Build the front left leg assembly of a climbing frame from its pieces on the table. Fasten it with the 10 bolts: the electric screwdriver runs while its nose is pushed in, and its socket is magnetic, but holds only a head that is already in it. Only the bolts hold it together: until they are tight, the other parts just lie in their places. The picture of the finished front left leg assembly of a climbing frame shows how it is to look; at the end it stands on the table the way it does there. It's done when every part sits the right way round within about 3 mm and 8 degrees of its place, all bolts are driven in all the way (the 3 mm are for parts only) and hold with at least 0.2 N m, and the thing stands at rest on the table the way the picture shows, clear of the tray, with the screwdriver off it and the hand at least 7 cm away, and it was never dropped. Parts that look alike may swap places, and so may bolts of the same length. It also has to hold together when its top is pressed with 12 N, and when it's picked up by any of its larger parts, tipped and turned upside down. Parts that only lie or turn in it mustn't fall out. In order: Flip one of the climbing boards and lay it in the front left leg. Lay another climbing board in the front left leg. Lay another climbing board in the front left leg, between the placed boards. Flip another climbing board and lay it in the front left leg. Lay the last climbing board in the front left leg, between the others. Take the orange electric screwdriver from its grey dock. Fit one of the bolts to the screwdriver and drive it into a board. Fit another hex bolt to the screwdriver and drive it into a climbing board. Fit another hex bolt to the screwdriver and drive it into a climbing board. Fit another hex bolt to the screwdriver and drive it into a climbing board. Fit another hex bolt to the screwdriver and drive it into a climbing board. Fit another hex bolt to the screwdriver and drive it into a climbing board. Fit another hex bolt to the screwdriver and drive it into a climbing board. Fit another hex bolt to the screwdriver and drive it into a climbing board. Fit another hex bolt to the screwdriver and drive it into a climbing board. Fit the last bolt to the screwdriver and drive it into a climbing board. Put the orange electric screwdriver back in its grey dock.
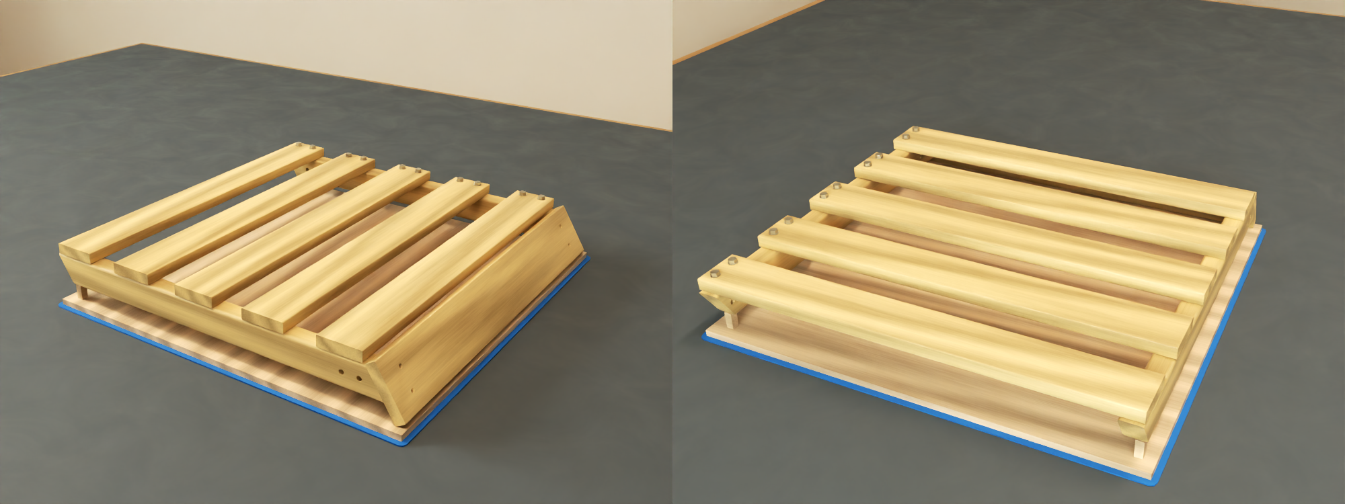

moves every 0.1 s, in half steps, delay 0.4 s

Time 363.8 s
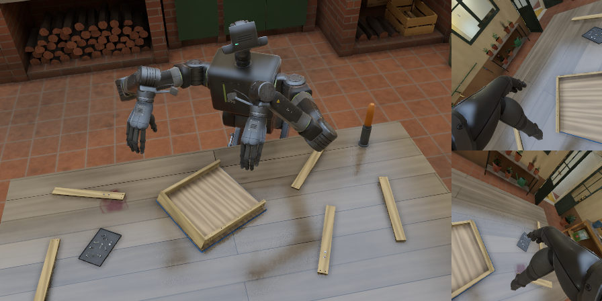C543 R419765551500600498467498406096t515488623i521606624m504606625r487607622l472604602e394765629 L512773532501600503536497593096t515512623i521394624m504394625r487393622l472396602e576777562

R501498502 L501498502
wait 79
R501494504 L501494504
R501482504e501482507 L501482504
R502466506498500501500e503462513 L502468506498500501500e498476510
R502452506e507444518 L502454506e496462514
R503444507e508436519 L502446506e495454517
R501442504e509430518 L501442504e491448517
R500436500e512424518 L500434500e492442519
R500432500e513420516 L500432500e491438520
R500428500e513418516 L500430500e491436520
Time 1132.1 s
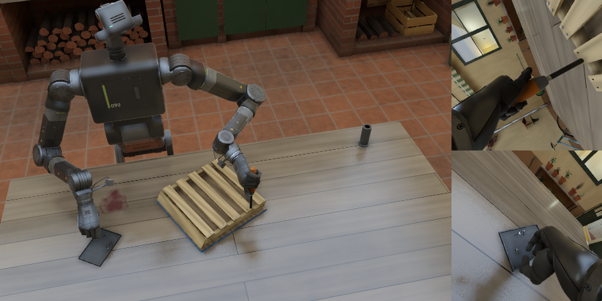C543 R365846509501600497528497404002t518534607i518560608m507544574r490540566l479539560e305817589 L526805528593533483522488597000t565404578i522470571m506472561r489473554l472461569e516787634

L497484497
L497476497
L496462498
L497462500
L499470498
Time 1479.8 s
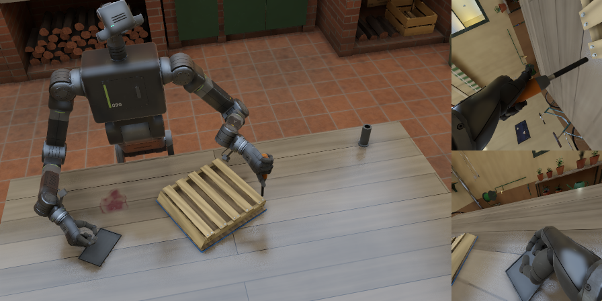C543 R367840499581557511515499401002t518535606i518560608m506543574r490540566l478539559e310819594 L538797542594532508495489599000t565404579i521470571m506472560r489473553l473467562e499806635

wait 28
L496502495
L497506493
L497508493
L497510497
L497510500
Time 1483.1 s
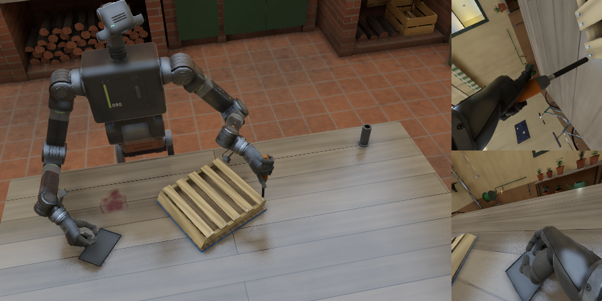C543 R367840499581557511515499401002t518535606i518560608m506543574r490540566l478539559e310819594 L539799542595532508495489599000t565404579i521470571m506472560r489473553l473467562e498807637

L499508498
L499504496
hold
hold
L496500501
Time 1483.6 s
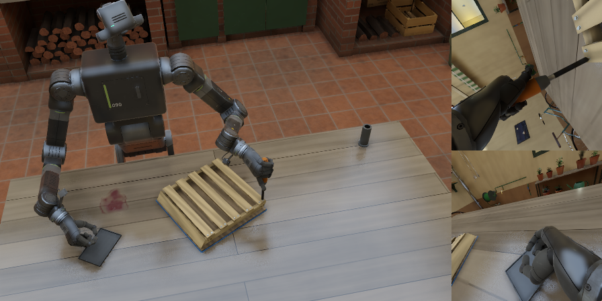C543 R367840499581557511515499401002t518535606i518560608m506543574r490540566l478539559e310819594 L538802541595532508495489599000t565404579i521470571m506472560r489473553l473467562e497807636

L495500504
hold
L500498500
L504498499
L506498498
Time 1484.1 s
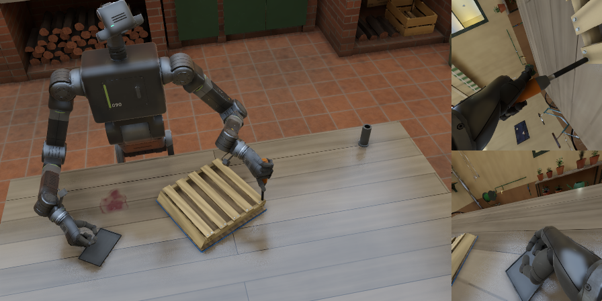C543 R367840499581557511515499401002t518535606i518560608m506543574r490540566l478539559e310819594 L538802541594532508495489599000t565404579i521470571m506472560r489473553l473467562e497808636

hold
L500498497
L497496497
L496496495
L495498497
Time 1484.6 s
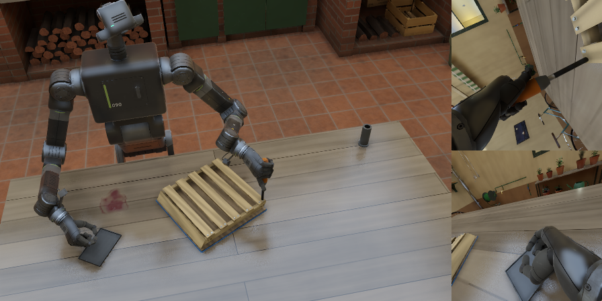C543 R367840499581557511515499401002t518535606i518560608m506543574r490540566l478539559e310819594 L539802541594532508495489599000t565404579i521470570m506472560r489473553l473467562e497807637

hold
L498498501
hold
hold
hold
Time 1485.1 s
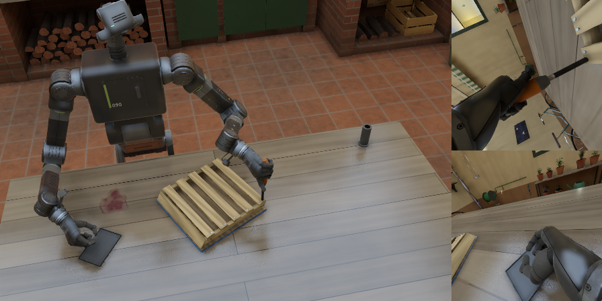C543 R367840499581557511515499401002t518535606i518560608m506543574r490540566l478539559e310819594 L538802541594532508495489599000t565404579i521470571m506472560r489473553l473467562e497808636

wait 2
L500504500
L500508500
L500514500
L503514500
L503512500
L503512500
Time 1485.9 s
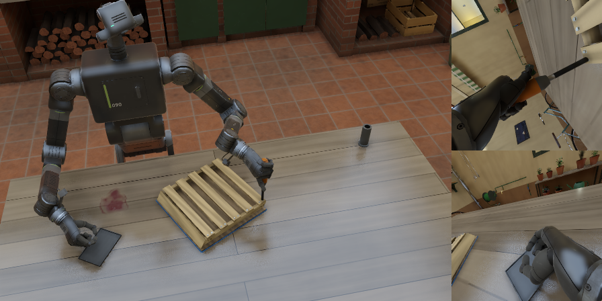C543 R367840499581557511515499401002t518535606i518560608m506543574r490540566l478539559e310819594 L538802541594532508495489599000t565404579i521470570m506472560r489473553l473467562e497808636

L500514500
L499514498
hold
hold
L500510500
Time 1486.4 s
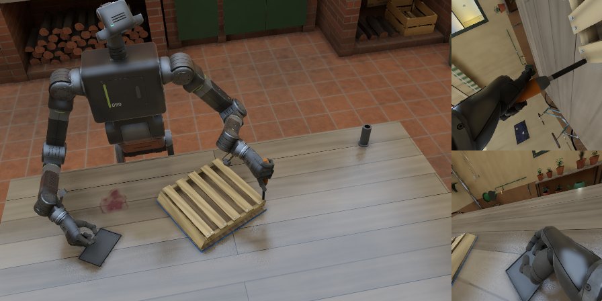C543 R367840499581557511515499401002t518535606i518560608m506543574r490540566l478539559e310819594 L539803542595532508495489599000t565404579i521470571m506472560r489473553l473467562e497808637

hold
hold
L500512500
hold
hold
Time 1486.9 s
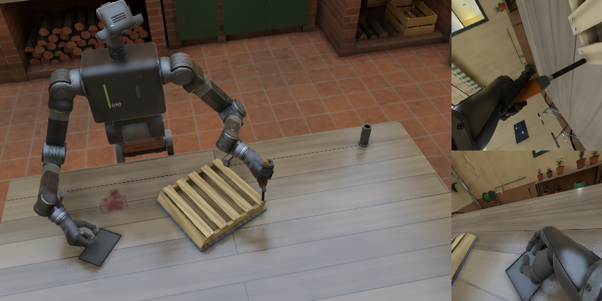C543 R367840499581557511515499401002t518535606i518560608m506543574r490540566l478539559e310819594 L539804542594532508495490599000t565404579i521470571m506472560r489473553l473467562e496808637

hold
hold
hold
hold
hold
hold
hold
hold
L499512498
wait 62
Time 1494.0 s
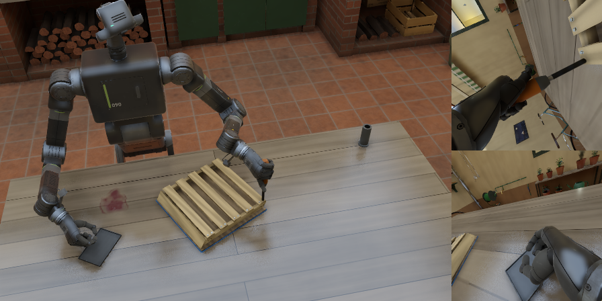C543 R367840499581557511515499401002t518535606i518560608m506543574r490540566l478539559e310819594 L539804542594532508495490599000t565404579i521470571m506472560r489473553l473467562e496808637

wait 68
R500496497
R502482499 L499508498
R503462497 L497502497
R500436497 L497496497
R498412494 L496490498
R499398496 L496482498
R500400497 L496468498
R500418500 L497444500
R497442500 L500430500
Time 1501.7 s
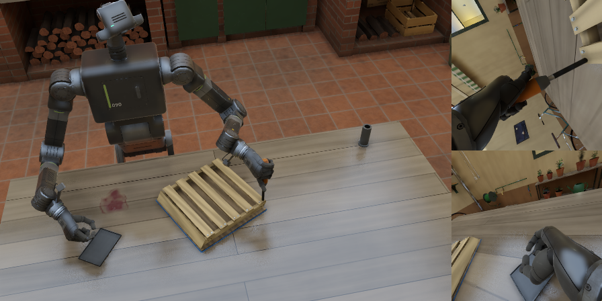C543 R367830499581557511514499401002t518535606i518560608m506543574r490540566l478539559e308818593 L539803541594532508495489599000t565404579i521470571m506472560r489473553l473467562e497808637

R498468501 L502412499
R500488500 L503410500
L503424500
L500450500
L500474500
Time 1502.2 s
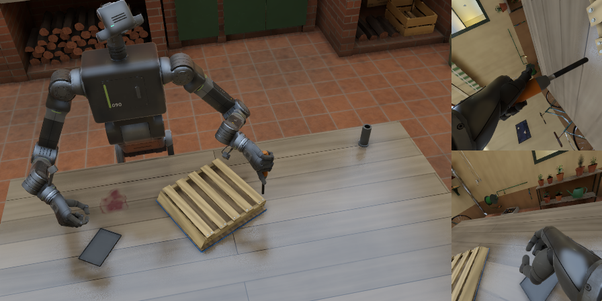C543 R367809499581558511514499401002t518535606i518560608m506543574r490540566l478539559e303814586 L539791541595532508495489599000t565404579i521470571m506472560r489473553l473467562e500806634

hold
hold
hold
L497498500
B499502500
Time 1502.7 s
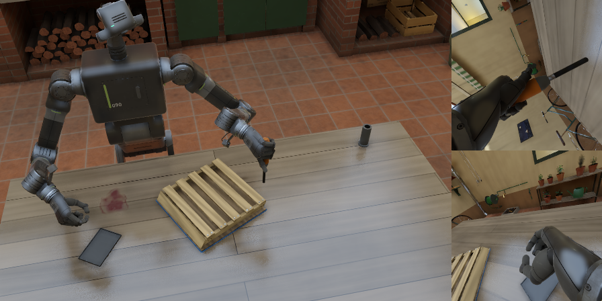C543 R367809499581557511514499401002t518535606i518560608m506543574r490540566l478539559e303814586 L539778541594532508495489599000t565404579i521470571m506472560r489473553l473467562e506801626

B497506500
B494513500
B490520500
L505498503 B487527500
B484533499
B481539499
B478544499
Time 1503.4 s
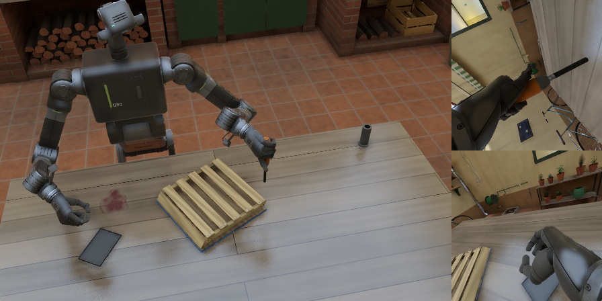C543 R369809500581557511515499401002t518535606i518560608m506543574r490540566l478539559e305814587 L540777543595531508495488599000t565404579i521470571m506472560r489473553l473467562e508801628

B476549500
B474554500
B472558500
B471561499
B470563499
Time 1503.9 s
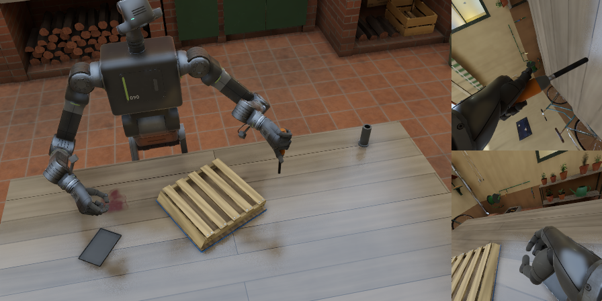C543 R384809512581557511514499401002t518535606i518560608m506543574r490540566l478539559e321814599 L557777554595531508495489599000t565404579i521470571m506472560r489473553l473467562e524801639

B468566499
B467568499
B467567499
B467567500
B467568500
